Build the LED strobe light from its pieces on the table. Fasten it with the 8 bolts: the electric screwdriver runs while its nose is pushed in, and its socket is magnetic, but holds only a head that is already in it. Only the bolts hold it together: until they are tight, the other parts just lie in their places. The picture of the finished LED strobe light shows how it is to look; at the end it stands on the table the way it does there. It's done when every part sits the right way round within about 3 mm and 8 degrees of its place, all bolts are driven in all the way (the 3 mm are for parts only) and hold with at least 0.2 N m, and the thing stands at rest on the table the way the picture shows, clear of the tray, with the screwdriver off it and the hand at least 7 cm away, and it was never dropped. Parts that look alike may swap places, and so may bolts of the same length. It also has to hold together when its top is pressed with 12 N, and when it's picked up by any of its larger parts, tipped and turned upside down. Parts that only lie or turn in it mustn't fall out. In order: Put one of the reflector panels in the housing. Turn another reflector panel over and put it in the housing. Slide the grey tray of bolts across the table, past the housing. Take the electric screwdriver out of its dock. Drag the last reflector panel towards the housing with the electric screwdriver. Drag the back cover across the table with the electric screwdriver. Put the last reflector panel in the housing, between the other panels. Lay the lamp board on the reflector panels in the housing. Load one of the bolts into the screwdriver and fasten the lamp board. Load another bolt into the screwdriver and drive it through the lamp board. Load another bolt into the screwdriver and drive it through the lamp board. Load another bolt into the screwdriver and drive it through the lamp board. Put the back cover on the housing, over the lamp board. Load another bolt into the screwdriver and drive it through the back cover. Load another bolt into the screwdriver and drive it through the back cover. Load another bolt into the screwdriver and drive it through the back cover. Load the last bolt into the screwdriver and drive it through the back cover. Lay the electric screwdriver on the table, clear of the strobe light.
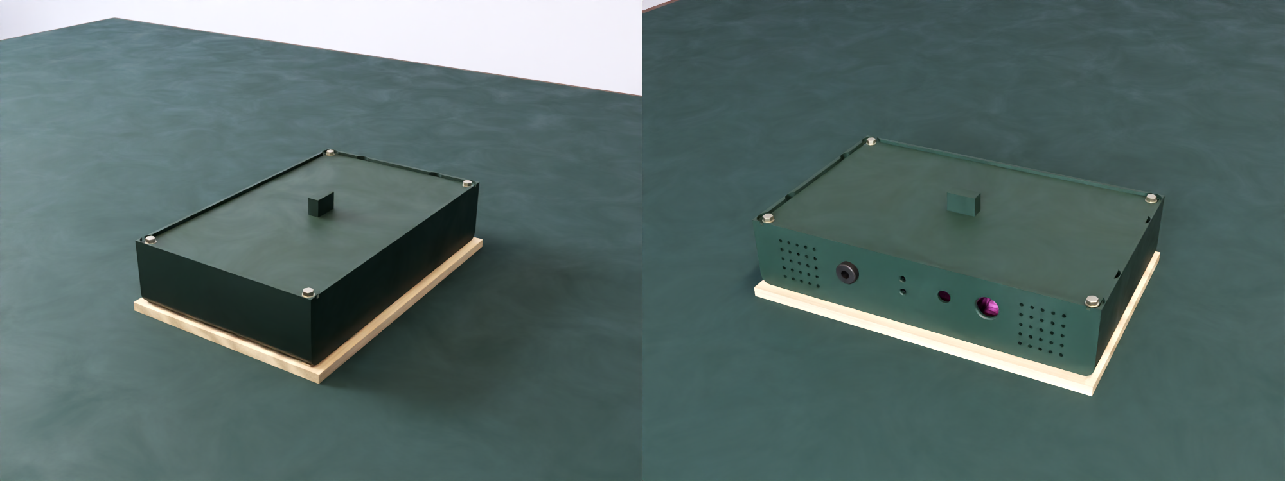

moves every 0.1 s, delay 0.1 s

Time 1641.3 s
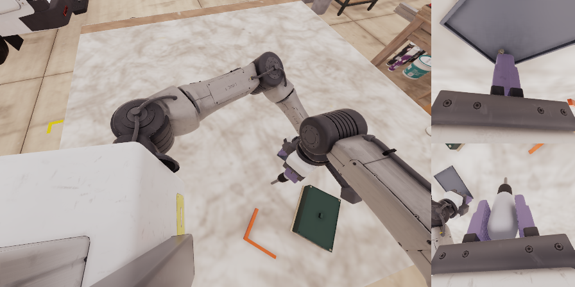C566 R558603272512598482418500443034e562542202 L585673314475597499503500400000e536581345

L507500500
L507500500
L507500500
L506500501
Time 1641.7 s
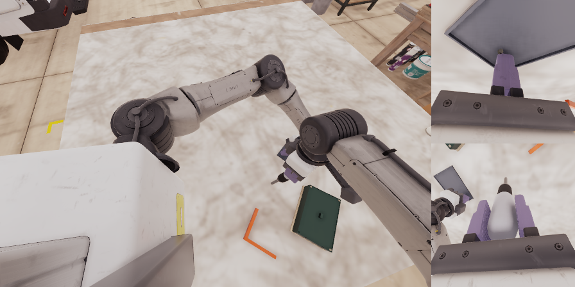C566 R558603272512598482418500443034e562542202 L588673314475597499503500400000e538582344

L505500500
L503500500
hold
hold
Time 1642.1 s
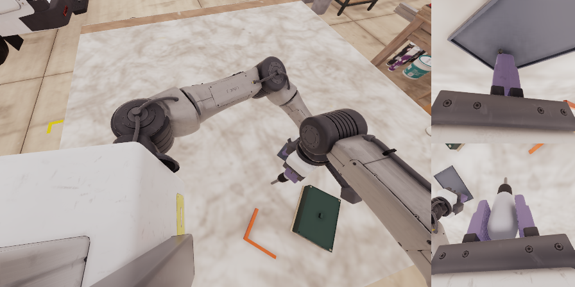C566 R558603272512598482418500443034e562542202 L589673314475597499503500400000e538583342

hold
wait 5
L501498500
L500495500
L500491500
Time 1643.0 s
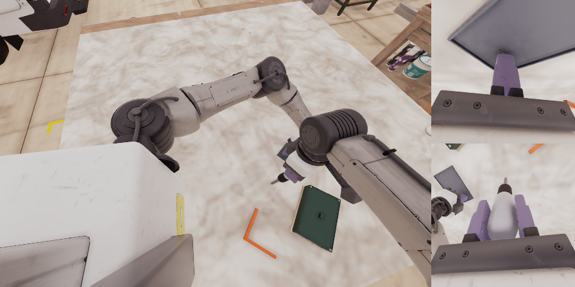C566 R558603272512598482418500443034e562542202 L589672314475597499503500400000e539582342

L500488500500500499500
L502483500500500496507
L504477500501500491500e493478512
L506477499501500488509
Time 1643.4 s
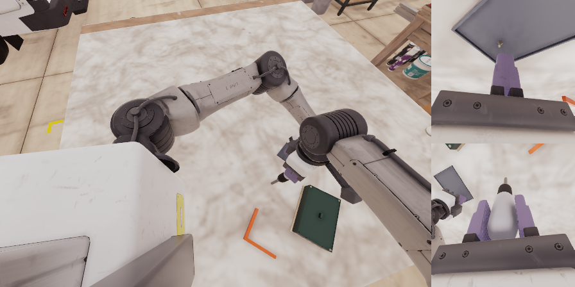C566 R558603272512598482418500443034e562541202 L590666314480598499503500400000e537576346

L506480499500500489500
L505486499500500492500
L503491500500500496500
hold
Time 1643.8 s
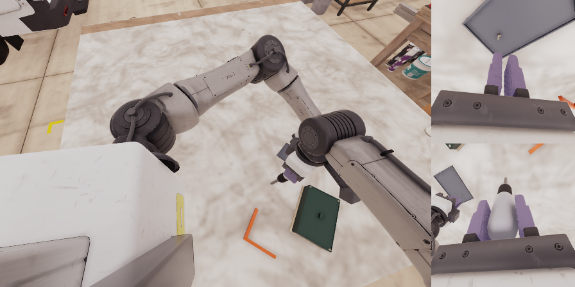C566 R558604272512598482418500443034e563542202 L592659313493600500503500400008e534572349

L500499500
hold
hold
hold
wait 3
